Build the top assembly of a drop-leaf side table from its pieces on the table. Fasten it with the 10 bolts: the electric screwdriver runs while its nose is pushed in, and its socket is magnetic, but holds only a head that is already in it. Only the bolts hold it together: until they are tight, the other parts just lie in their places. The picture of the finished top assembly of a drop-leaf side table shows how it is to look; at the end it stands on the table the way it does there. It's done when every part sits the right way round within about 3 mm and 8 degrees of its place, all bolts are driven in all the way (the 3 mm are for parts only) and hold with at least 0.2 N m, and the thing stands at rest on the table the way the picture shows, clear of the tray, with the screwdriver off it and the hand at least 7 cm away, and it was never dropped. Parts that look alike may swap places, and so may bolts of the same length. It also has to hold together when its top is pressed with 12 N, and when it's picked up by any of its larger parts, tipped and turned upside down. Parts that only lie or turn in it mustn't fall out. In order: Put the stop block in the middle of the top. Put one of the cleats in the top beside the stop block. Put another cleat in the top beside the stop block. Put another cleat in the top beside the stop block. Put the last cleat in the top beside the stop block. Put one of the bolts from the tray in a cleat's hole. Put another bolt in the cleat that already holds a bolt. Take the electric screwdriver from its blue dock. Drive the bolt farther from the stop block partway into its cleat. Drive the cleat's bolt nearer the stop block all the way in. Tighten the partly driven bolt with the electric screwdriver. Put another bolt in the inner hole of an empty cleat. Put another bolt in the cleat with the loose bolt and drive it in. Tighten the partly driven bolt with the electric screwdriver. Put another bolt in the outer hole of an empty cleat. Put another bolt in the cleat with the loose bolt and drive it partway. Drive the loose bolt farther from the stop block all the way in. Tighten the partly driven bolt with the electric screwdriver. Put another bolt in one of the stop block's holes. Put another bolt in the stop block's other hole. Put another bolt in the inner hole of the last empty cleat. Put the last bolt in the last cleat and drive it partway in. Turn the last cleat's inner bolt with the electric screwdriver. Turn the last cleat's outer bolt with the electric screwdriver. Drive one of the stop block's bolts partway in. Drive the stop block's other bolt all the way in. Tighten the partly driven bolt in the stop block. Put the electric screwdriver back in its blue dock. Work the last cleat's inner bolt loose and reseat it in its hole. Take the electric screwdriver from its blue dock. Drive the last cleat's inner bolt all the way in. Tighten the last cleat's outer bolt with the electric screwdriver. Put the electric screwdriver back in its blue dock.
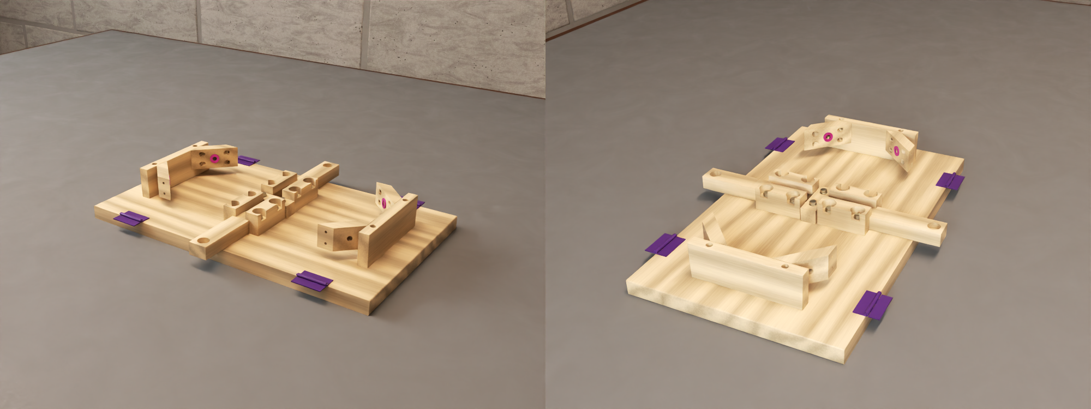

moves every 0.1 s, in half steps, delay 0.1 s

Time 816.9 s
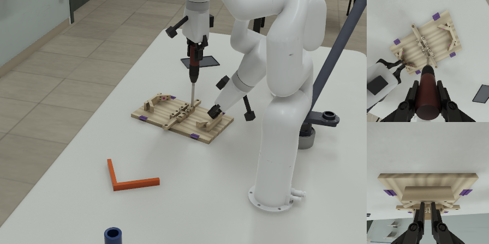C531 R534708616454584528448500415011e594586670 L516666639500600502451499587034e555586541

hold
L501508497
L501512497
L503516497
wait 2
L501512496
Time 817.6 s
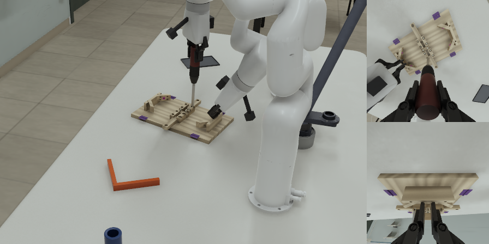C531 R534708616454584528448500415011e594586670 L517667639501600502451499587034e556586540

L498516494
hold
hold
R500500500500500500500 L499494498
hold
